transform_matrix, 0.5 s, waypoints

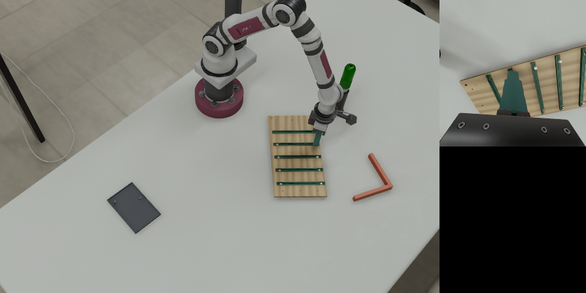R 367 80 34, 0 0 -100, 40 -92 0, 0. Camera 769 -769 1345, -39 39 -83, 71 71 0
matrix: 0.916 0.402 0.004 0.367 0.402 -0.916 0.002 0.080 0.005 -0.001 -1.000 0.034; gripper: 0.000

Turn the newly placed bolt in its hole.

matrix: 0.783 0.622 0.003 0.367 0.622 -0.783 0.003 0.080 0.004 -0.001 -1.000 0.036
